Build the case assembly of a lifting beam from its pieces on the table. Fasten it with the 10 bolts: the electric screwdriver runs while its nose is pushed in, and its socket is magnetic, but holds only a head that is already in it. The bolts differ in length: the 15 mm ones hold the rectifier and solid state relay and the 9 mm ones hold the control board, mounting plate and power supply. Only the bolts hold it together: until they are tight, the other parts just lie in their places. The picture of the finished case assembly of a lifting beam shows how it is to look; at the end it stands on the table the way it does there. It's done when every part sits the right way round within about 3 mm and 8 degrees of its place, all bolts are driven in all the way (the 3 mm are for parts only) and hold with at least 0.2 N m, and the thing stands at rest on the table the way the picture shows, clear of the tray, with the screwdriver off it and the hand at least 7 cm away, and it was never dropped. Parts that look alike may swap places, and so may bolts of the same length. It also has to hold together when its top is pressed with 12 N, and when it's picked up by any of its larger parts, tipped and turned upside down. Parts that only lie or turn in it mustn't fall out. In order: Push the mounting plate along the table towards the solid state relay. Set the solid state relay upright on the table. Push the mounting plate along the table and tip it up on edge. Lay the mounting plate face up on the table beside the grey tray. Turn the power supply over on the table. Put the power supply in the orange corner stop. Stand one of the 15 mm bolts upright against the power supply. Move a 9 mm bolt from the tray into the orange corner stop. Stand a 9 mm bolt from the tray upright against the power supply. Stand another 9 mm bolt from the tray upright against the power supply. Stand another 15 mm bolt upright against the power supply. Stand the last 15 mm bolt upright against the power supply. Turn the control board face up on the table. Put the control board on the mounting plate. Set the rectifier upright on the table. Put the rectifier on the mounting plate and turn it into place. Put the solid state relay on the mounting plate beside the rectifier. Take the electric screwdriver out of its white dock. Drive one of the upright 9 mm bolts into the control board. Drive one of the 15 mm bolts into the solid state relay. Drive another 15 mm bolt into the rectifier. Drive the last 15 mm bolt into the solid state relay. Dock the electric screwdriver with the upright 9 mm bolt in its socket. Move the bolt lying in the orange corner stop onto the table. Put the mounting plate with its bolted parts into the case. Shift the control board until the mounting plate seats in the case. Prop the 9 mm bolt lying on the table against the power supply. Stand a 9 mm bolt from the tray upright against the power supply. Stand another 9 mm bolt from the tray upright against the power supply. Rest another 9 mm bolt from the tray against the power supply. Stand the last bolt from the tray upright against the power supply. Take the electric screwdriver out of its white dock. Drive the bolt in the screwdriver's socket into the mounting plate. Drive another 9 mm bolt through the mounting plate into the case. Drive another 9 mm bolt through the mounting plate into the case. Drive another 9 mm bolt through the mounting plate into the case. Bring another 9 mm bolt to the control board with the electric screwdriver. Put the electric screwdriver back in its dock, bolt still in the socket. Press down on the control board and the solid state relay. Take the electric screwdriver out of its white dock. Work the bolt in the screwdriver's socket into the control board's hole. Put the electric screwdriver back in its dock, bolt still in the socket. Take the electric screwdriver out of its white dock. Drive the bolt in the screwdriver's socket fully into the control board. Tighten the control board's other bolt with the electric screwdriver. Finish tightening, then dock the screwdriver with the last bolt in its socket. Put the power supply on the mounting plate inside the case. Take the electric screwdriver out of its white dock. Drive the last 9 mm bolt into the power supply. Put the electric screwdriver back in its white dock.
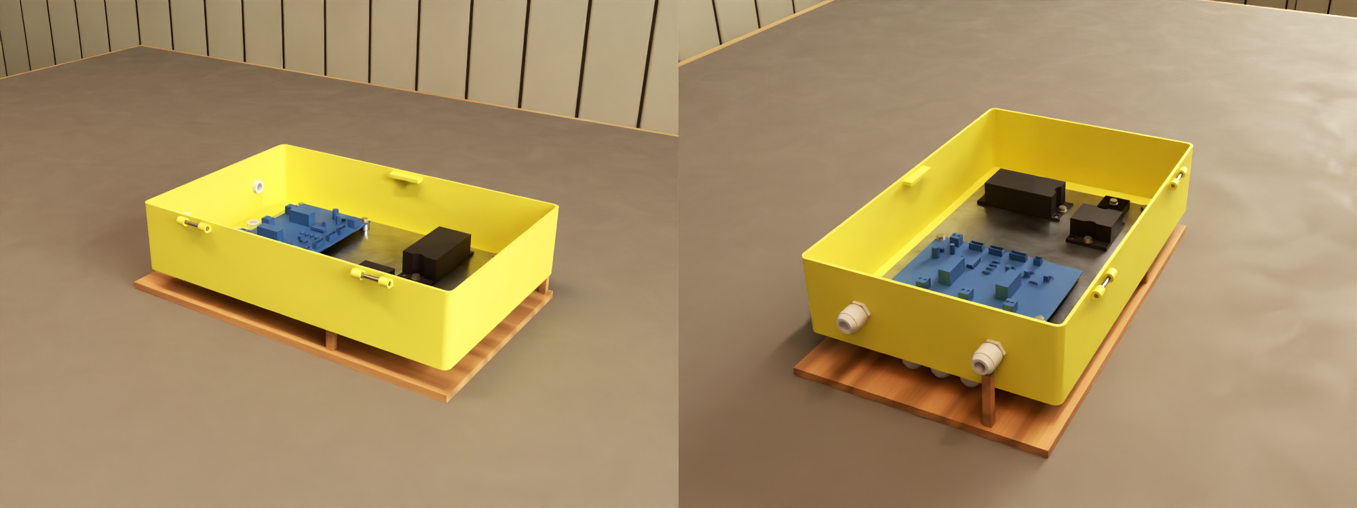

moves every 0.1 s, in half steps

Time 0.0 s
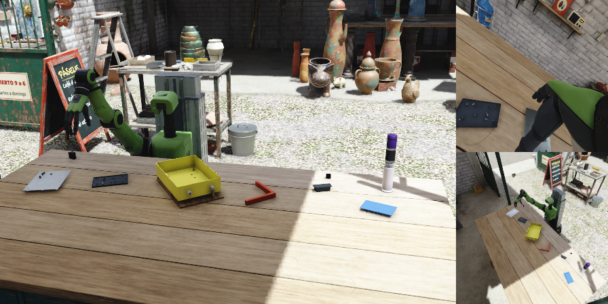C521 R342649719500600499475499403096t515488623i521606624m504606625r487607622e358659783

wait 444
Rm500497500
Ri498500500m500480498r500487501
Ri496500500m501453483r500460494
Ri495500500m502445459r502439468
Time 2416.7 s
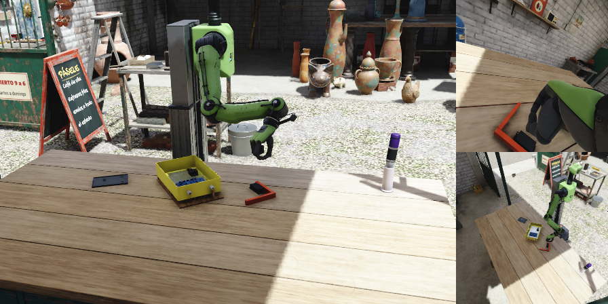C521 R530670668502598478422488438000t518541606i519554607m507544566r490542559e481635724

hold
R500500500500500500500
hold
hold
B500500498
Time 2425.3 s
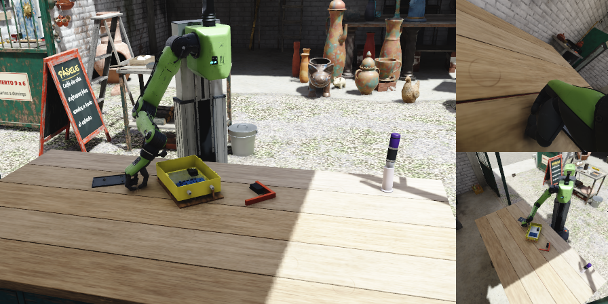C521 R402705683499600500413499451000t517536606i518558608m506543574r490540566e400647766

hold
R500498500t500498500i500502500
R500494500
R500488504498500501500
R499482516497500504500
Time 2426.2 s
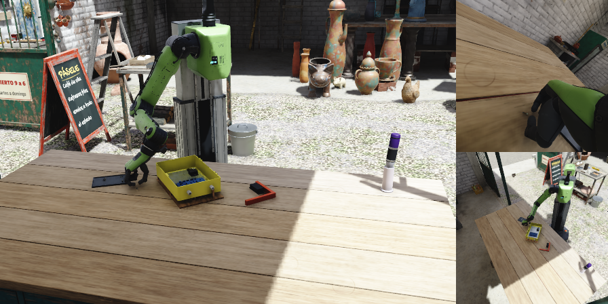C521 R401702686497600498412496452003t517534606i518560608m506543574r490540566e397646768

hold
hold
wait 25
R500496500
R502492499501500502500
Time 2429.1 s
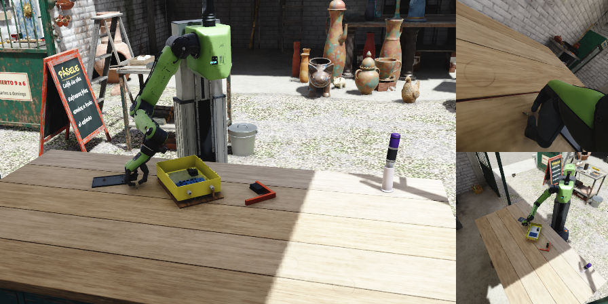C521 R401702686497600499412496452003t517534606i518560608m506543574r490540566e397646768

R502488499
R502488499
R500486500499500503500
R501486502
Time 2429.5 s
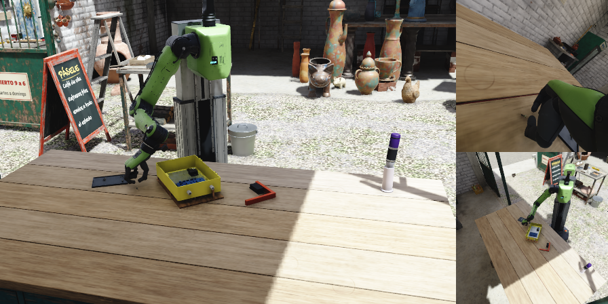C521 R401699685495600499412495452003t517534606i518560608m506543574r490540566e397645767

R501490502
hold
hold
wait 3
Rt501496505i499506506m500500505
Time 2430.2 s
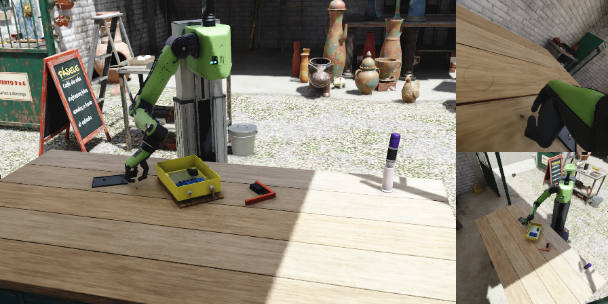C521 R401698686495600499412495452003t517534607i518560609m506543574r490540566e396645767

Rt500483515i499519516m499506525
Rt501466517i501535516m498530544
Rt498462511i503536508m499554543
Rt499471502i504521501m501550524
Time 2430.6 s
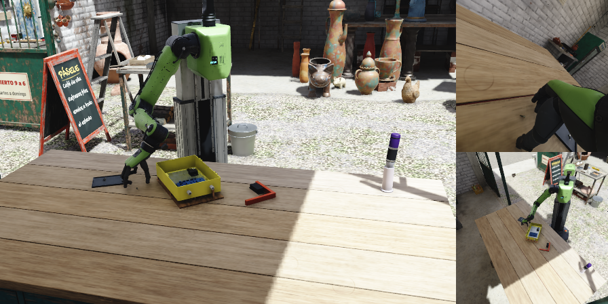C521 R401698686495600499412495452080t517497625i519600626m505582624r490540566e396645767

Rt497486498i505510498m501535506
Rm501516500
hold
Rt500499500
hold
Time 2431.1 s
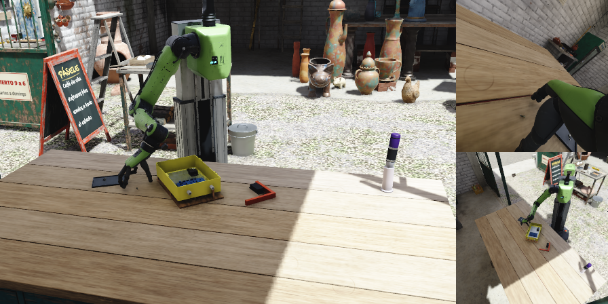C521 R401698686495600499412495452096t515488623i523603625m506606626r490540566e396645767

hold
hold
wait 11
R500492500
R502482499499500503500
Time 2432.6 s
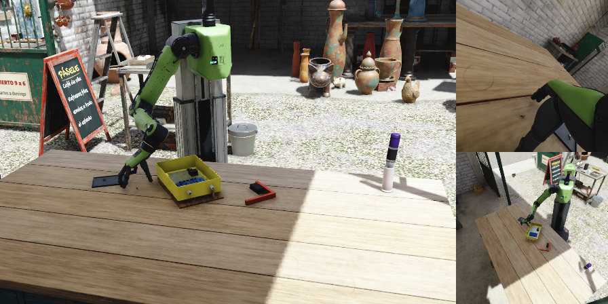C521 R401698686495600499412495452096t515488623i523603625m506606626r490540566e396645767

R506470488496496502500
R512462474492492502500
R519450456487486500500
R524438444484484499500t500502501i501500500m501498500
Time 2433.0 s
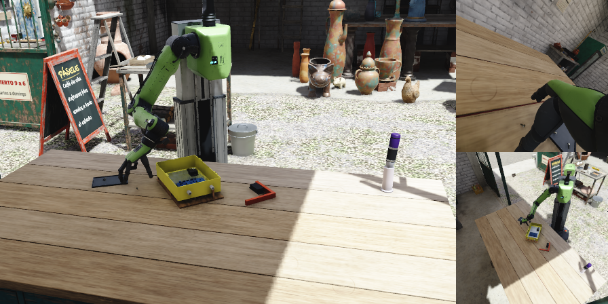C521 R404690680495600493415492448096t515488623i523603625m506606626r490540566e395643765

R527426441482482500500t500510501i500492500m501490499
R529418440480480500500t500511501i500490500m500488500
R530414442480480500500t500513500i500491499m500488500
R532412445478480501500t500507501i500501500m500497500
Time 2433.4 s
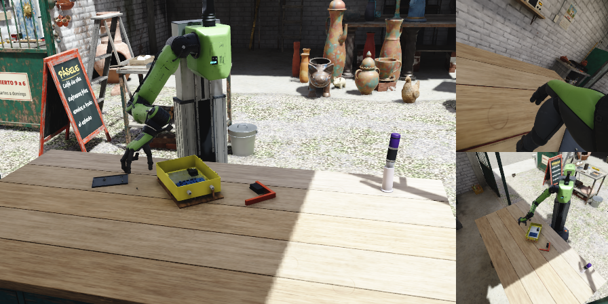C521 R410674668497598479423484438079t515500624i524592626m506594625r490540566e396640759

R532410450478480501500t500522500i500492501m500489499r500500498
R529408453479480503500t502536496i499482500m500481498r500500497
R528408456479482503500t502538493i499479499m499480497r500500497
R527404459478482504500t499484500i500505499m500506501r500500502
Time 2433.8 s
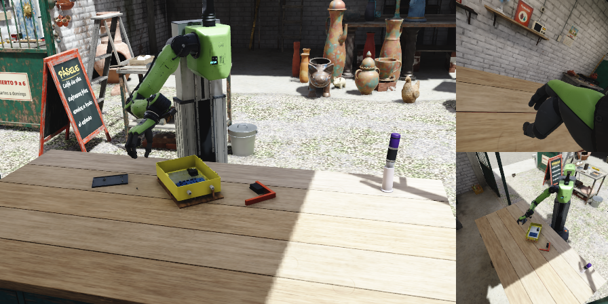C521 R416655657499594465433473431027t517534622i523576626m506576623r490540563e396636754

R527402463478484504500
R525402468478484504500
R524402471478484506500
R523398474478484506500
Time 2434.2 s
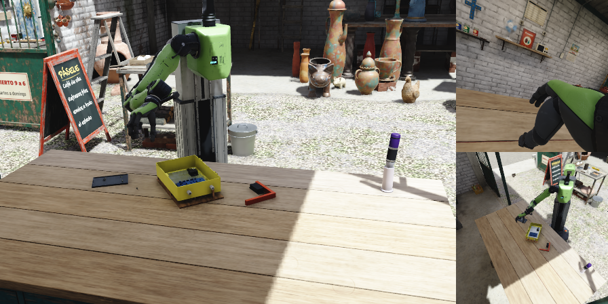C521 R421637650501588452441462429068t515506625i523588626m506589626r490540566e396631748

R522396476478486506500
R520396482477486507500
R517396485477488507500
R515396489477488508500
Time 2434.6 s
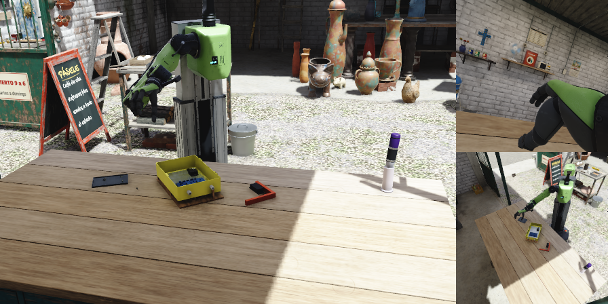C521 R426612645502578437451446431070t515504625i523589625m506589626r490540566e397626743

R514396493477490508500
R514396496477490508500
R513392498477492507500
R509392500477492507500
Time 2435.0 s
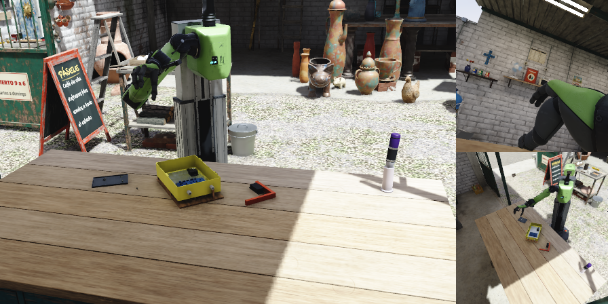C521 R429590643503567426459433438070t515504625i523589625m506589626r490540566e398621738

R506394504477492508500
R506396508477494508500
R503394512477496507500
R502392513478496506500
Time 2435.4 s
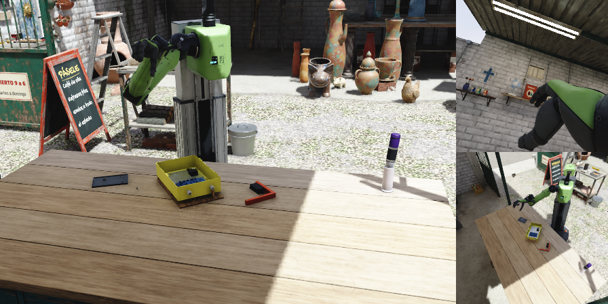C521 R430568644503555416465422448070t515504625i523589625m506589626r490540566e401615733

R500392513478498506500
R498394514480498505500
R497394512482500504500
R498394510484500503500
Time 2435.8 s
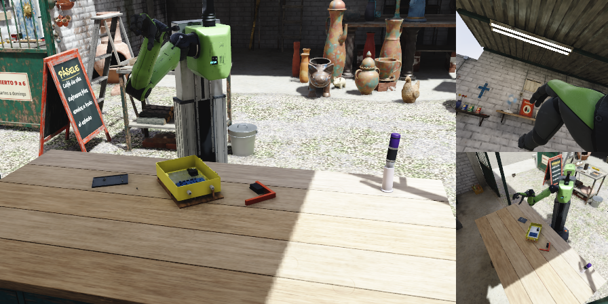C521 R430545647503543410469414459070t515504625i523589625m506589626r490540566e406608727

R515418490495496503500
R539450466508492503500
R561496451518488505500
R572534451522488505500
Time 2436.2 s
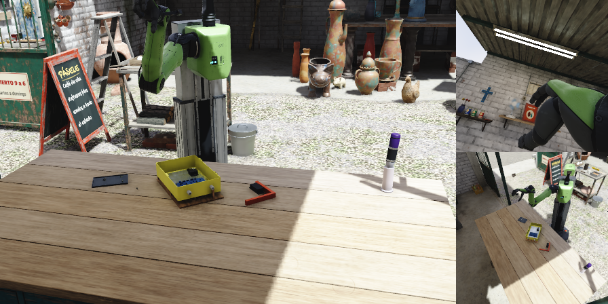C521 R437534641506546411473415454070t515504625i523589625m506589626r490540566e422600719

R569562459525488506500
R564572463525488506500
R562578468523490507500
R564582472523488507500
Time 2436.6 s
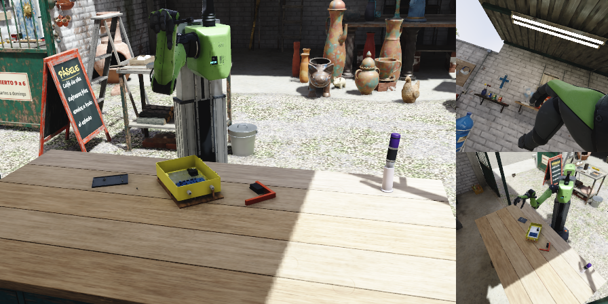C521 R451549634510561421481424438070t515504625i523589625m506589626r490540566e434603717

R565584478521490508500
R562588482521490508500
R557592489521490508500
R554596492521490508500
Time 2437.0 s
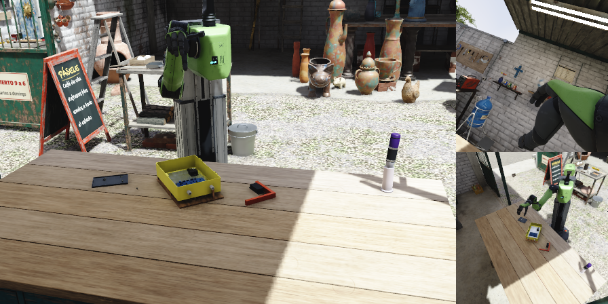C521 R463567631512573433490433426070t515504625i523589625m506589626r490540566e441609719

R553594495521490508500
R553594499519490508500
R550594503519490507500
R547596506519490507500
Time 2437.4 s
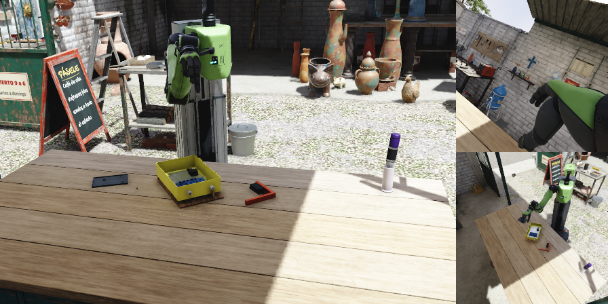C521 R474587631512582444499444417070t515504625i523589625m506589626r490540566e446616722

R545596510519490508500
R542596513519490508500
R541600516519492507500
R538602520519492507500
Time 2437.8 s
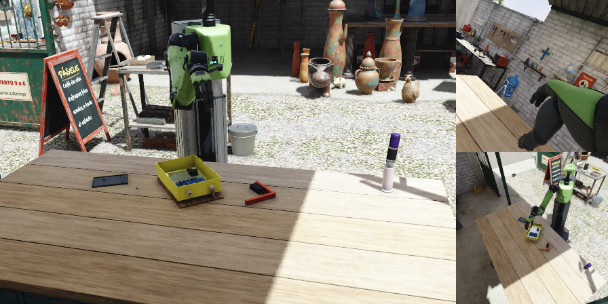C521 R482608634510590457508456411070t515504625i523589625m506589626r490540566e451623727

R533600524519492507500
R533598528519490507500
R531600532517490508500
R528600536517492508500
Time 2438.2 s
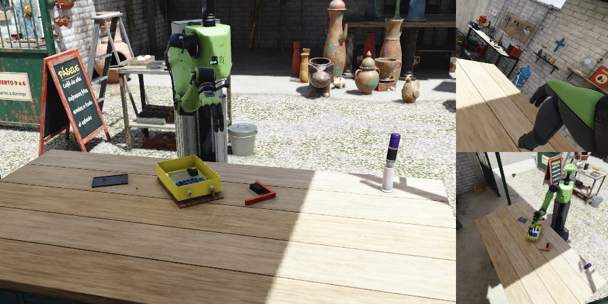C521 R489629640508595469516468407070t515504625i523589625m506589626r490540566e453631732

R523598540519492507500
R520596542519492507500
R519594544517492508500
R518594547516492506500
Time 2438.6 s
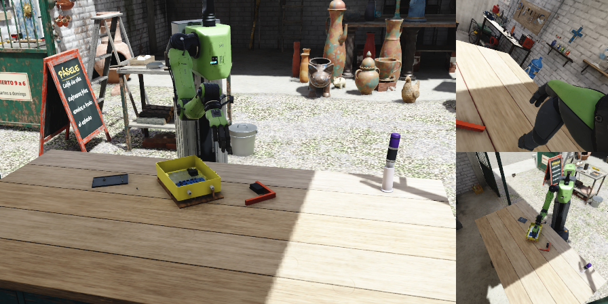C521 R492650649504598482523481404070t515504625i523589625m506589626r490540566e454639739

R517592550516492506500
R512588549516492506500
R511578548513494505500
R510568544513494505500
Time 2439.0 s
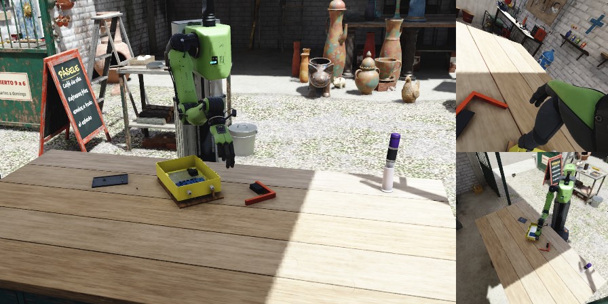C521 R495668659501600493528493404070t515504625i523589625m506589626r490540566e455646747

R506554537511496504500
R505542529508496503500
R502526519505498502500
hold
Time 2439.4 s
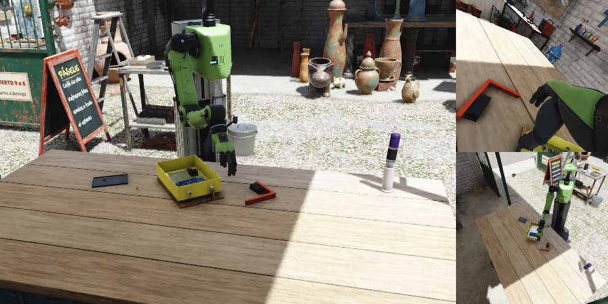C521 R496677666499600499531499405070t515504625i523589625m506589626r490540566e455649751

hold
hold
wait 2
R504500500 B500500507
R521500503499494498500 B500500523
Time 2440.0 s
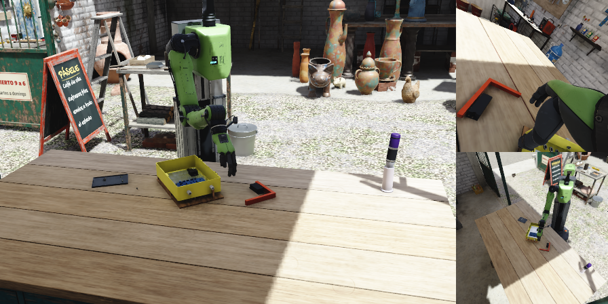C521 R497677666499600499532499405070t515504625i523589625m506589626r490540566e455649751

R552498507501488497500 B500500541
R572498512503484496500 B500500552
R562500515503486496500 B500500550
R524500509499494498500 B500500537
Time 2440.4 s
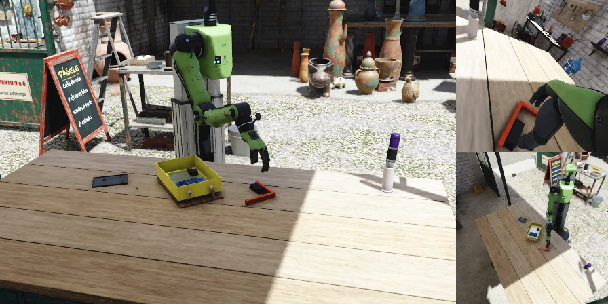C521 R530677674501600500552500414070t515504625i523589625m506589626r490540566e473647751

R477500493498504501500 B500500518
R443500483499514503500
R435500480499516503500
R454500486498512501500
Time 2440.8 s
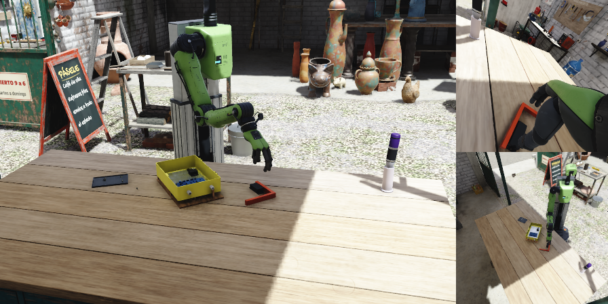C521 R526677674500600499549500413070t515504625i523589625m506589626r490540566e471648750

R474500492498506501500
hold
hold
hold
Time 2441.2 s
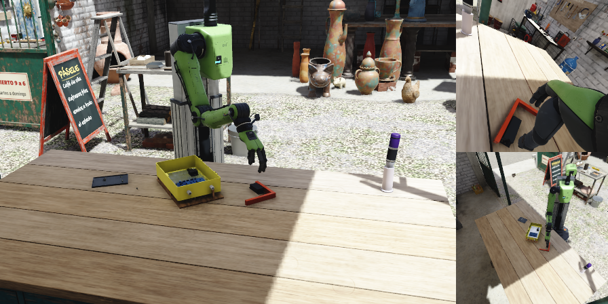C521 R523677672499600499546499411070t515504625i523589625m506589626r490540566e469649750

hold
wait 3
R500502500
R500516500
R499534503
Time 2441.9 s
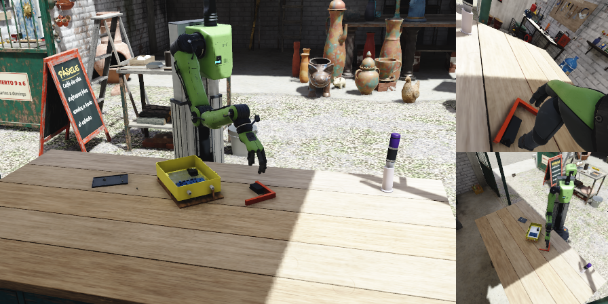C521 R523679672499600498546499411070t515504625i523589625m506589626r490540566e468649750

R499544503
R498546501
R500540500
R500530500
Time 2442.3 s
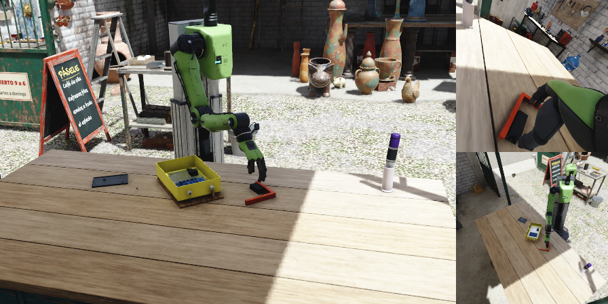C521 R523688673499600499546499411070t515504625i523589625m506589626r490540566e468651752

R500520500
R500516500
R500510500500500500500
hold
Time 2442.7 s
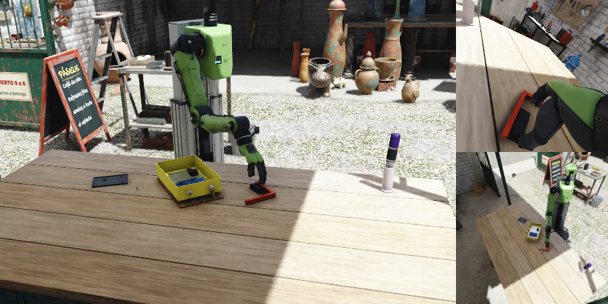C521 R523691672500600499547499411070t515504625i523589625m506589626r490540566e467651752

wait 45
R503502501
R504508503
R504516503500498500500
R504524503
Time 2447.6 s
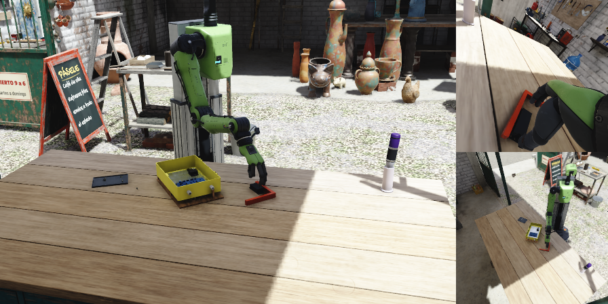C521 R523692673500600499547499412070t515504625i523589625m506589626r490540566e468651753

R503528501
R501526502
R501522502
R501518502
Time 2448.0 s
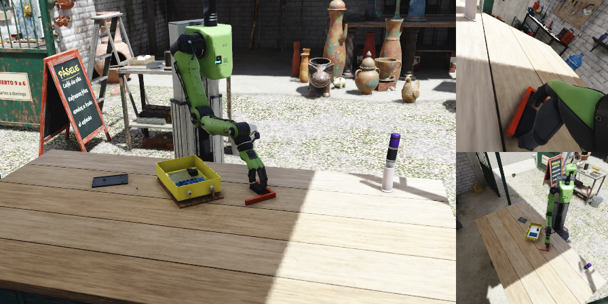C521 R523698673500600499547499412070t515504625i523589625m506589626r490540566e468651753

R502514499
R500510500500500500500
R500506500
R500504500
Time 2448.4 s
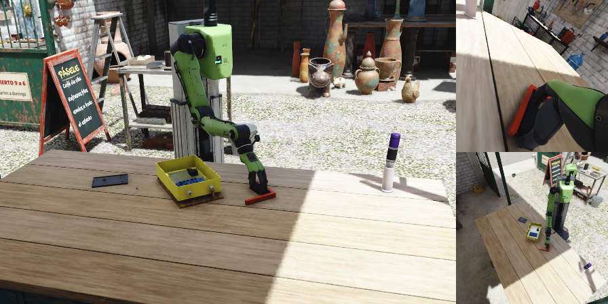C521 R524700673500600499548499412070t515504625i523589625m506589626r490540566e468651753

hold
hold
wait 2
Rt500501500i500499500m500498500
Rt500505500i500495500m500495500
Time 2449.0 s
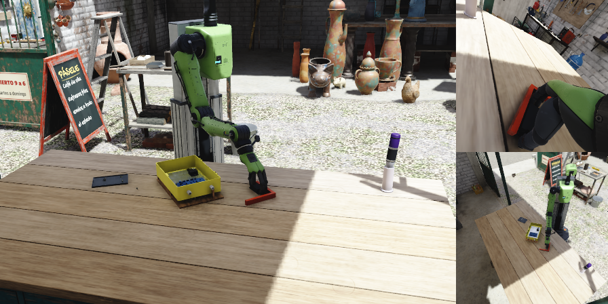C521 R524700673500600499548499412070t515504625i523589625m506589626r490540566e468651753

hold
Rt500504500i500495500m500495500
Rt500504500i500495500m500495500
Rt500504500i500495500m500495500
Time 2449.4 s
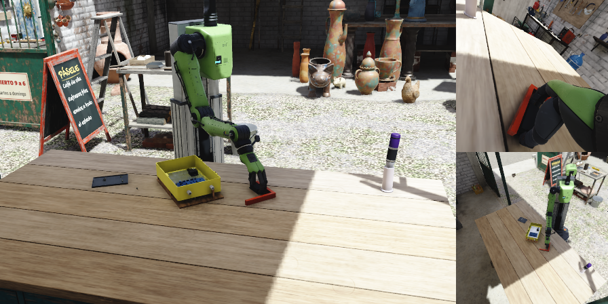C521 R524700673500600499548499412058t515509625i523582625m506583626r490540566e468651753

Rt500504500i500495500m500495500
Rt500504500i500495500m500495500
Rt501500500i500499500m500499500
Rt501509500i500497500m500496499r500500499
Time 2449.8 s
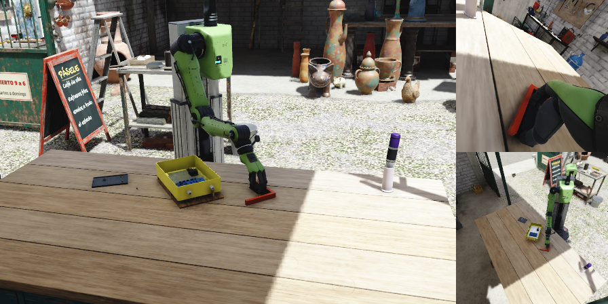C521 R524700673500600499548499412053t515511625i523579626m506579626r490540566e468651753

Rt501518498i500493499m500493498r500500497
Rt501523496i499490498m500490497
Rr500500497
Rt501522496i499487498m499488497r500500497
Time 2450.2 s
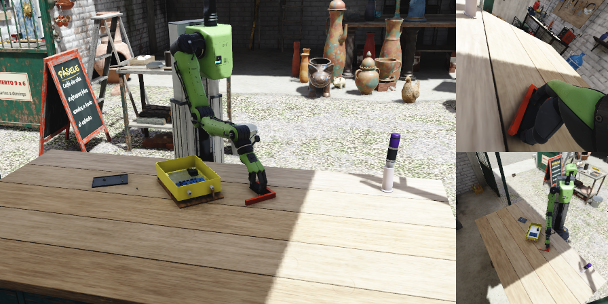C521 R524700673500600499548499412050t515514624i523578625m507578625r490540563e468651753

hold
Rr500500497
hold
Rr500501497
hold
